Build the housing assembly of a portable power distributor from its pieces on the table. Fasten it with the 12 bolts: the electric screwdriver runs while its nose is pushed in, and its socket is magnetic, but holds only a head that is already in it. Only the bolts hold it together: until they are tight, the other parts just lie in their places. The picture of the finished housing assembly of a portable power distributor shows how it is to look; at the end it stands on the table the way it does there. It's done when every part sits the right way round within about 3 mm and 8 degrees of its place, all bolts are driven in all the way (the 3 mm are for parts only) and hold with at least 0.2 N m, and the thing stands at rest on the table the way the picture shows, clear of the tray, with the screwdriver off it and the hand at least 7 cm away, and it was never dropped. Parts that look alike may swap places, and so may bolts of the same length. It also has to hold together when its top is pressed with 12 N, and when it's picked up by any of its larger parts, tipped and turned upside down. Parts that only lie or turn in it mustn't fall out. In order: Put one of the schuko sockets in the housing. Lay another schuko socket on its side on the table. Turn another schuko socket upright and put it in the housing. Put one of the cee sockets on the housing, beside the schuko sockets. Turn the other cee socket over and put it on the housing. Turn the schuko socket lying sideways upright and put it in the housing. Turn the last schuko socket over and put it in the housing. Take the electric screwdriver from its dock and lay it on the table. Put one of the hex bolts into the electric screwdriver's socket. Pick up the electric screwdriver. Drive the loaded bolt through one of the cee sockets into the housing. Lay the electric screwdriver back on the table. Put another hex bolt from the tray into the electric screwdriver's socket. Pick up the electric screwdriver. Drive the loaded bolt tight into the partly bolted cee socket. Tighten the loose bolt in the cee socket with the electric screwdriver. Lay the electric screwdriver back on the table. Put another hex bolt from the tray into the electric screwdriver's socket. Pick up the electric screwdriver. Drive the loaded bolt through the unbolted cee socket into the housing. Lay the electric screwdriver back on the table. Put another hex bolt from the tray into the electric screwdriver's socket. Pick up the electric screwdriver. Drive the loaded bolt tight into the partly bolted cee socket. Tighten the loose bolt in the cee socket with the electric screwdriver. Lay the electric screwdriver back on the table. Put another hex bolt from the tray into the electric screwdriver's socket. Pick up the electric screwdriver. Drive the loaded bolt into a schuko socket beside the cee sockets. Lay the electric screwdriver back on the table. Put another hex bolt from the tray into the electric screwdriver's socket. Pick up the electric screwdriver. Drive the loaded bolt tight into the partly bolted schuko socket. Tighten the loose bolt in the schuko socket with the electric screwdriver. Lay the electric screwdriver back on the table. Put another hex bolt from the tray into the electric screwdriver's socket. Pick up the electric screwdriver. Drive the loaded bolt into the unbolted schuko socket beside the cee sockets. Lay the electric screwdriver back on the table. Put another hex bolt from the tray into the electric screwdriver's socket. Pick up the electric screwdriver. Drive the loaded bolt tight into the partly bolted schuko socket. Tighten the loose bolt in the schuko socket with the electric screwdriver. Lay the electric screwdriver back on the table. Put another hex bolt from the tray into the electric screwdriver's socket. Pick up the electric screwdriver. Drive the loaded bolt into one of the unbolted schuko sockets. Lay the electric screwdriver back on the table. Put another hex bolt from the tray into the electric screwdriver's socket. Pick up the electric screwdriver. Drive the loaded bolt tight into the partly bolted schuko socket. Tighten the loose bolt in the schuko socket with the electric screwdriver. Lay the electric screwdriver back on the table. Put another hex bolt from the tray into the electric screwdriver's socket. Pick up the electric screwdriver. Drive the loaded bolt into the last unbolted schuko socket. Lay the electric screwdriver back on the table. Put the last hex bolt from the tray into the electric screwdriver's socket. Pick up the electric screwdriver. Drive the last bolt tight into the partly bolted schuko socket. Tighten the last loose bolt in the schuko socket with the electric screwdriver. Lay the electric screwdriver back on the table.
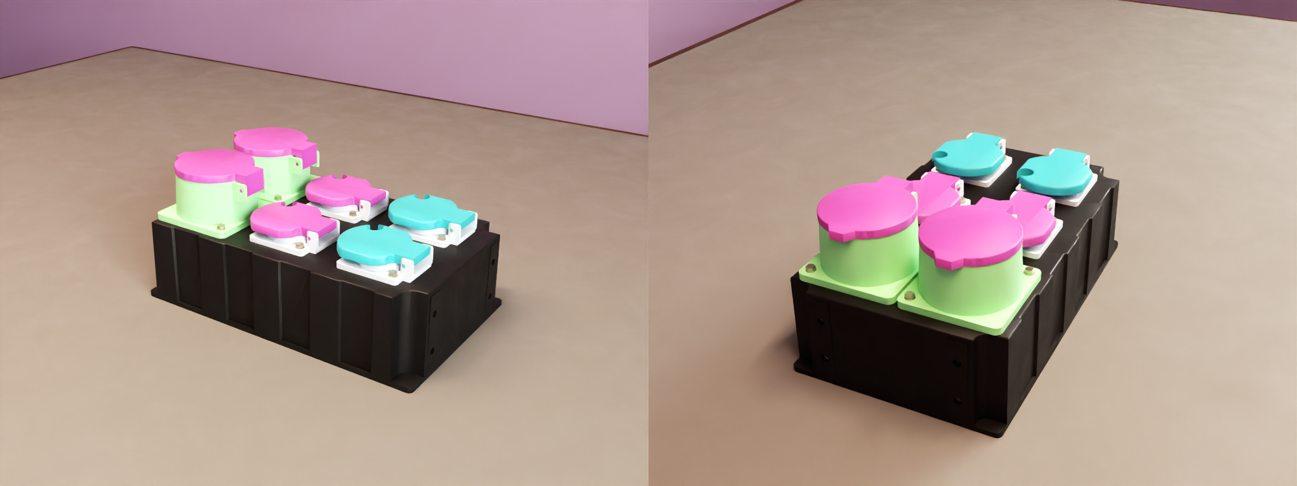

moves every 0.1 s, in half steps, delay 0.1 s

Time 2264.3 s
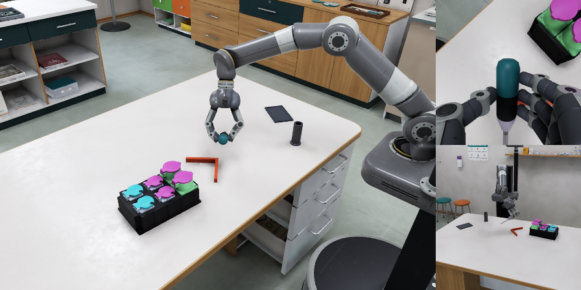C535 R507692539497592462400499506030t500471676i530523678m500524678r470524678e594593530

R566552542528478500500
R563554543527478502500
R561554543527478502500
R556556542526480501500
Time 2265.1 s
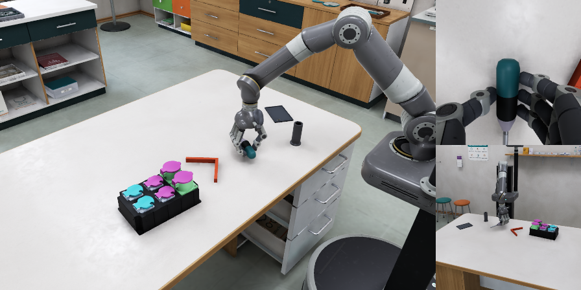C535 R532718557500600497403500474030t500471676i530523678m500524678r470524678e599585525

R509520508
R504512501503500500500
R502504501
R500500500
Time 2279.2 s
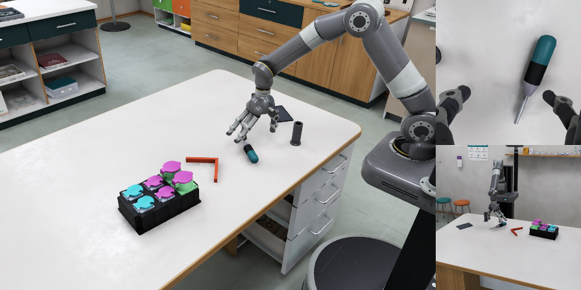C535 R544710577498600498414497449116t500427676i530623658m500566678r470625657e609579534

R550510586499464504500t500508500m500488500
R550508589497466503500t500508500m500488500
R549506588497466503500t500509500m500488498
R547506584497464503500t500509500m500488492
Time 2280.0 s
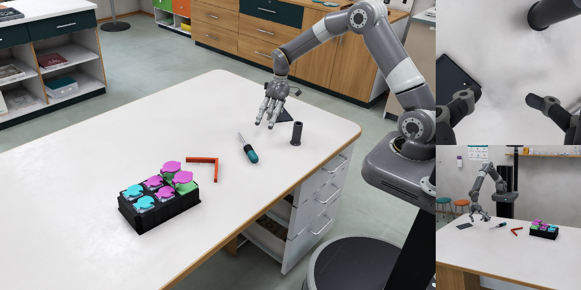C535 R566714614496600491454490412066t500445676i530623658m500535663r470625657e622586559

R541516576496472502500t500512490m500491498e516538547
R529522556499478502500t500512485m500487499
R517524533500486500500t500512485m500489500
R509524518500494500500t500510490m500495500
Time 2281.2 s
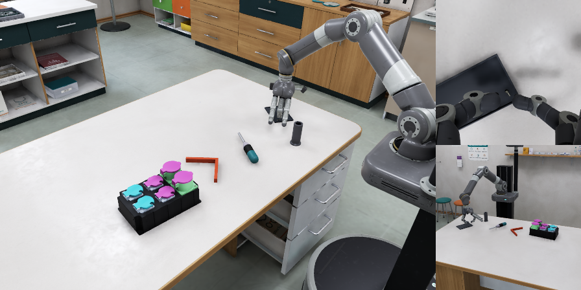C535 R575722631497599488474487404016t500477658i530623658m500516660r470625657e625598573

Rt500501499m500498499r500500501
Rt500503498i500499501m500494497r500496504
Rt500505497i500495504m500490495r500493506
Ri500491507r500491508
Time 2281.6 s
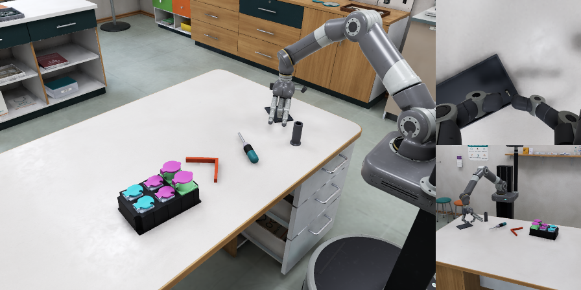C535 R575722631497599488474487404009t500480657i530622659m500512658r470623658e625598573

Rt500501501i500503497m500505502r500504496
Rt500499502m500508504r500505496
Rm500508504r500507494
hold
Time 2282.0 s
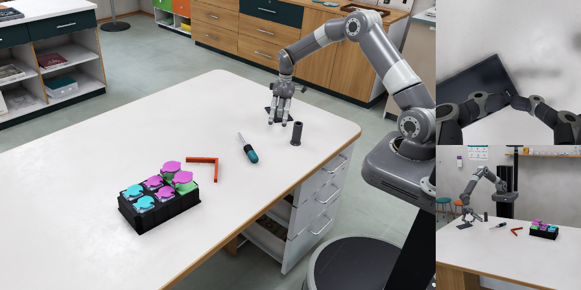C535 R575722631497599488474487404008t500483657i530623659m500514659r470622659e625598573

Rr500502498
Ri500501499
hold
Rr500502498
hold
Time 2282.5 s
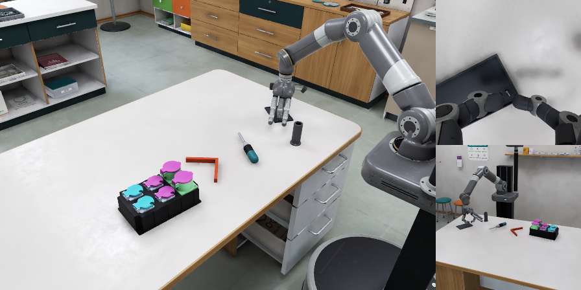C535 R575722631497599488474487404011t500482658i530625657m500516660r470622659e625598573

R500504500500498500500
R498510499
R498516499500498500500
R498520499500496500500
R498520499
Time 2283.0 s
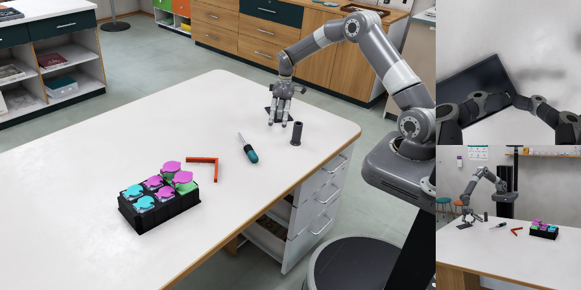C535 R574724630497599488475487404011t500482658i530625657m500516660r470622659e624600574

R497516500
R499510502
R500506500
hold
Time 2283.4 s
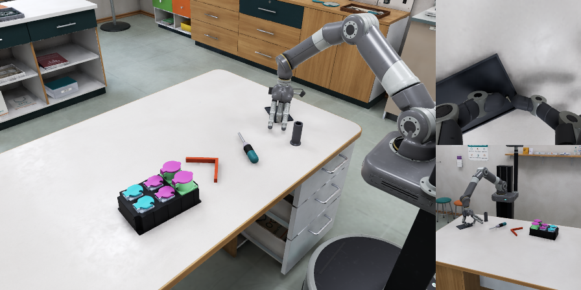C535 R574727630497599488476487404011t500482658i530625657m500516660r470622659e624601575

R500502500
R500502500
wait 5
Rt500504500m500495500r500502498
Rt500505500
hold
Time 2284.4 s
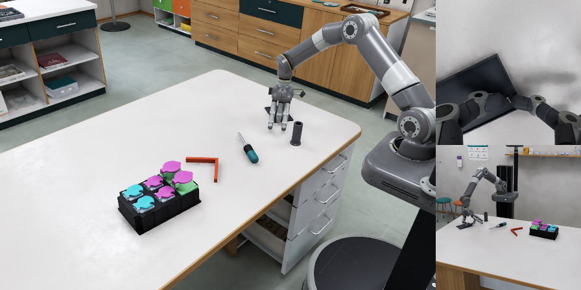C535 R574728630497599488476487404007t500484658i530625657m500514660r470622659e624601575

Rt500504500m500496500
Rt500504500m500496500
R500498500
R500494500t500500499i500499501m500498499r500502498
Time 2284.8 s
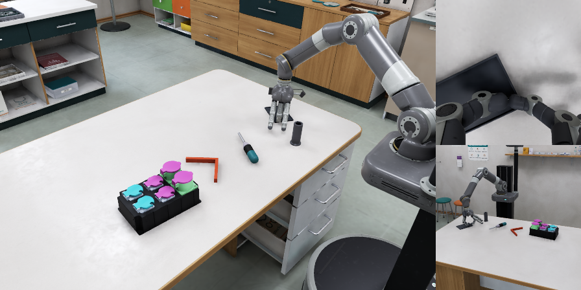C535 R574727630497599488476487404000t500487658i530625657m500510660r470622660e624601575

R500486500t500501498i500494505m500497497r500499501
R500482500i500493506r500496503
R500488500t500503498i500492506m500496498r500496504
Ri500492506r500496503
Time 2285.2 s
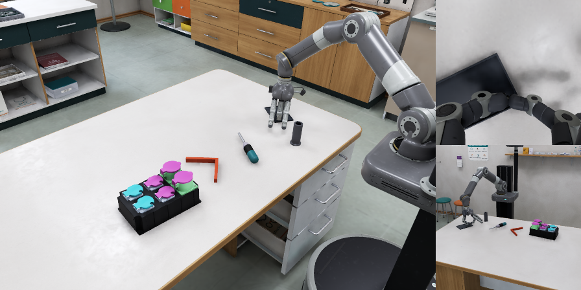C535 R574725630497599488476487404000t500487658i530619661m500510659r470618663e624600574

Rt500503499i500492506r500495503
Ri500493505r500497502
Ri500492505
hold
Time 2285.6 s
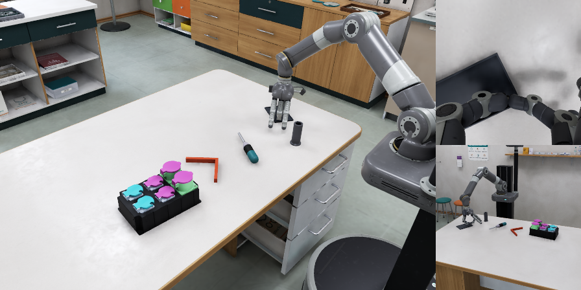C535 R574725630497599488476487404000t500487658i530610668m500510660r470610669e624600574

Rr500504497
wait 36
Rt500503498
hold
hold
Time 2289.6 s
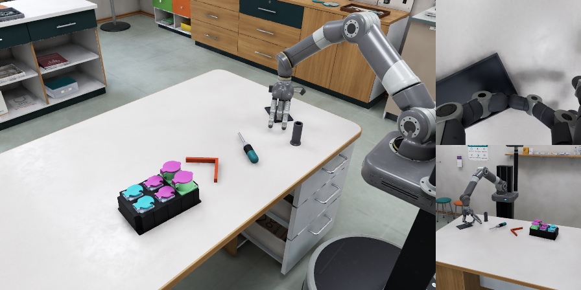C535 R574725630497599488476487404000t500487658i530606671m500510660r470610669e624600574

hold
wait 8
R500496503502500501500
R499494504
R499496507503500500500
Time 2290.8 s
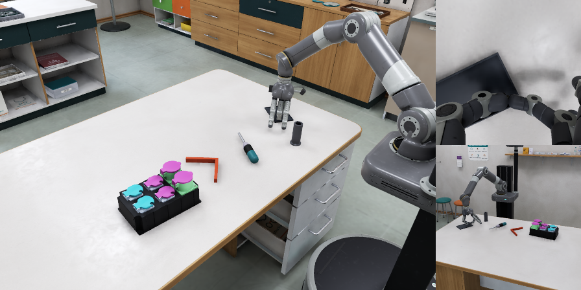C535 R574724631497599488476488404000t500487658i530606671m500510660r470610669e625599574

R499500510504500498500
R499506510504500498500
R498510509504500498500
R499516504
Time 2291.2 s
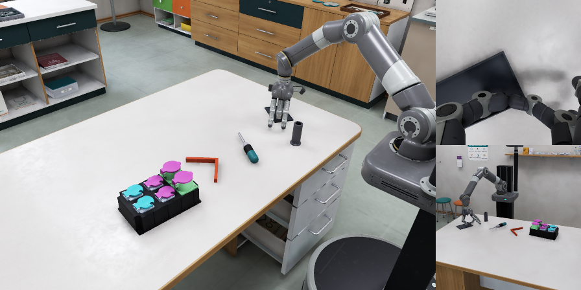C535 R574725633498600491476491403000t500487658i530606671m500510660r470610669e624600574

R500518500503500500500
R500512500
R498506499
hold
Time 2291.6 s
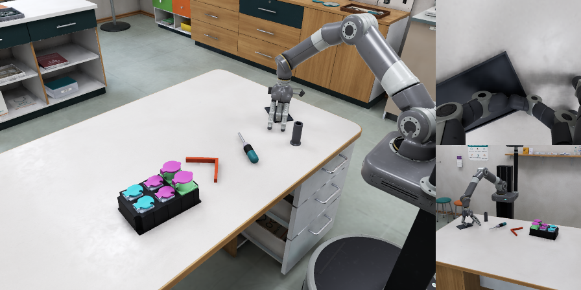C535 R574728633498600493476492403000t500487658i530606671m500510660r470610669e623601574

Rt500502499m500497499r500503498
Rt500501500m500499500r500501499
Rt500499500m500501500r500501500
Rt500497500m500502500r500499501
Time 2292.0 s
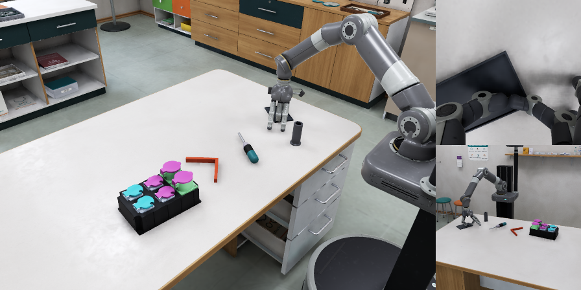C535 R574728633498600493476492403000t500487658i530606671m500510660r470611668e623601574

Rt500496500m500504500
Rt500496500m500504500
Rt500496501
hold
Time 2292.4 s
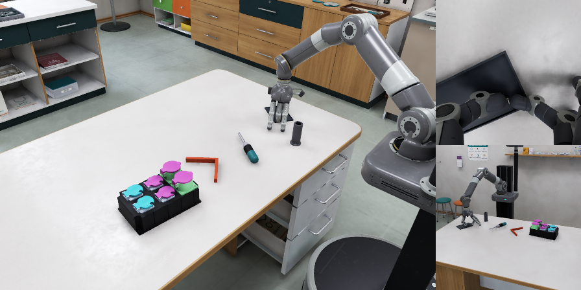C535 R574728633498600493476492403007t500484657i530606671m500514660r470610669e623601574

Rt500497501
Rt500497501
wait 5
R500498500t500499502
R499492502
R499484502t500501500i500519486m500499500r500515488
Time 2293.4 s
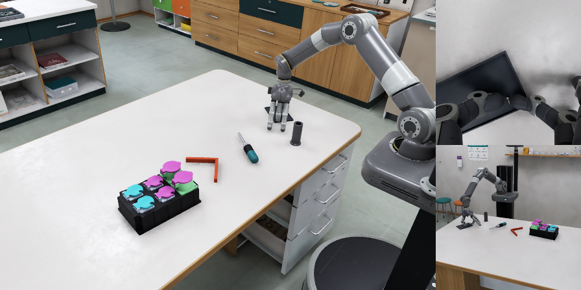C535 R574727633498600493476492403010t500481658i530606671m500515660r470610669e623601574

R497476500498500499500t500504498i500515490m500496498r500512490
R497476500i500505497r500506495
R493486502498500496500i500493505r500497502
R493494502498500493500t500501500i500505496m500502501r500504496
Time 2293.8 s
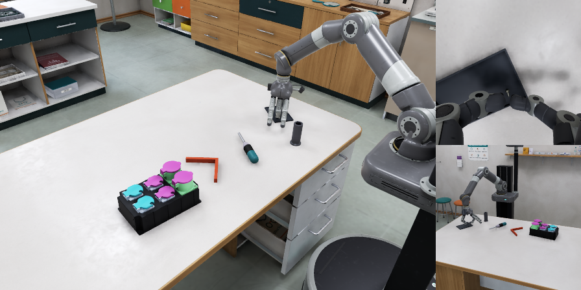C535 R573723634499600492476492403004t500484657i530618663m500511658r470620661e623599573

R493500502i500509493r500506495
R497500500500500497500m500502502
R500500500
hold
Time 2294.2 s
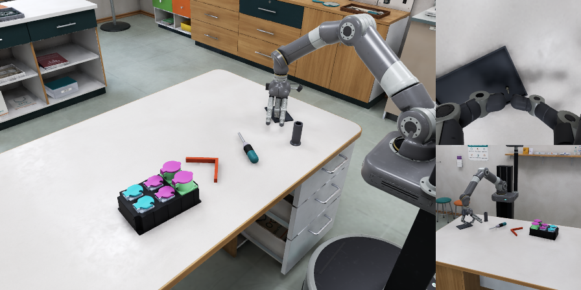C535 R572722634502600491476492403006t500484658i530624658m500513660r470625657e621601573

hold
hold
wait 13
R500502500500496500500
R501504498500486500500
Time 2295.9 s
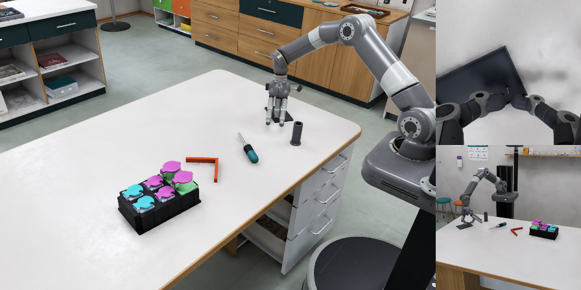C535 R572723634502600491476492403006t500484658i530624658m500513660r470625657e621601573

R500506497500476500500
R500510497500470500500
R500512497500470500500
R501514498500476500500
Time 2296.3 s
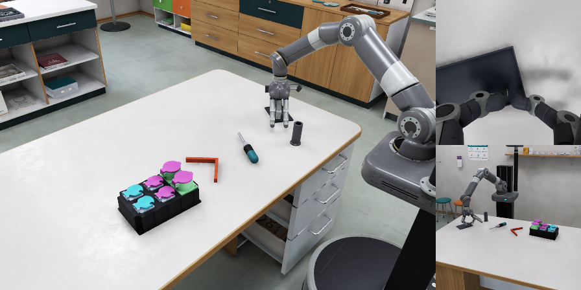C535 R572725633504600492495492400006t500484658i530624658m500513660r470625657e621602574

R501514498500486500500
R500514500500494500500
R500512500
R500510500
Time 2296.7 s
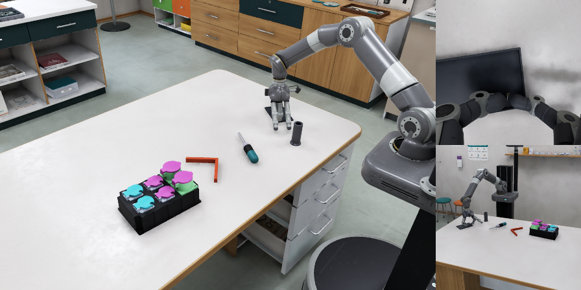C535 R572728633505600492504492400006t500485657i530624658m500513660r470625657e621604575

R501506498
Rt500499501
hold
Rt500499502
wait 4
Rt500502502m500496500
Rt500504501m500495500
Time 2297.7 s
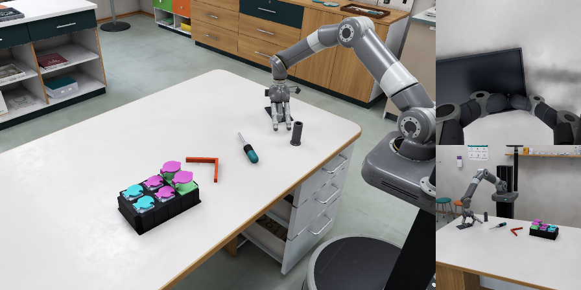C535 R572728633504600493504493400004t500485657i530624658m500513660r470625657e621604575

Rm500495500
Rt500504501m500496500
Rt500499500m500497499
Rt500504497i500498502m500490494r500496503
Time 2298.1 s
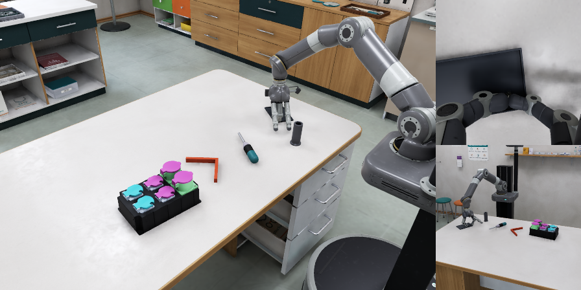C535 R572728633504600493504492400000t500489657i530624658m500509661r470625657e621604575

Rt500508495i500494505m500483490r500493506
Rt500510494i500491508m500482488r500493506
Ri500491507r500492506
R501500498t500508496i500492506m500488493r500492506
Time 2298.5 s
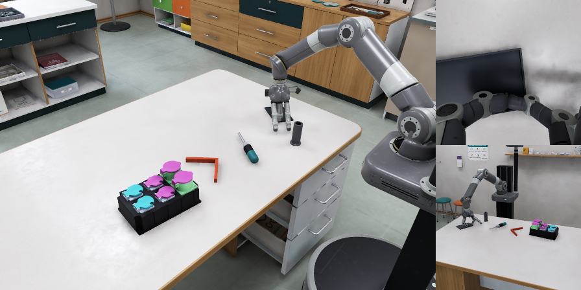C535 R572728633504600493504492400000t500489657i530618663m500506659r470618662e621604575

R501496498t500506497i500496503m500491495r500492506
R498488499t500503498i500502499m500495497r500492505
R497482500t500501499i500506496m500497498r500497502
R497486500t500502499i500507495m500497499r500501499
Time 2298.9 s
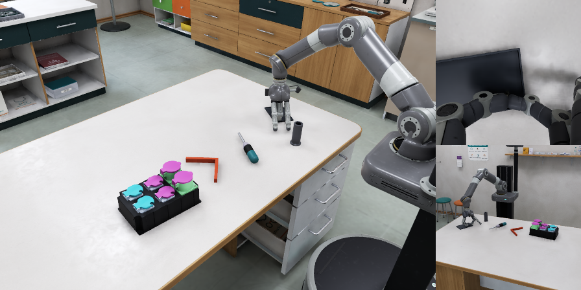C535 R572726633504600492504492400000t500489657i530611668m500506659r470608670e621603575

Ri500506495r500505497
Rr500505496
Ri500503497r500504497
Ri500499501r500503498
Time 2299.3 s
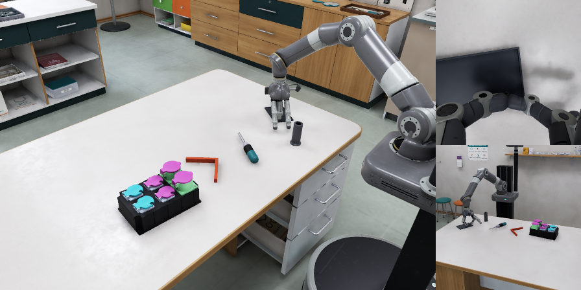C535 R572725633504600492504492400000t500489657i530617663m500506660r470612667e621603574

Ri500497502
Ri500497502r500501499
Ri500499500
hold
Ri500501500
Rm500498499
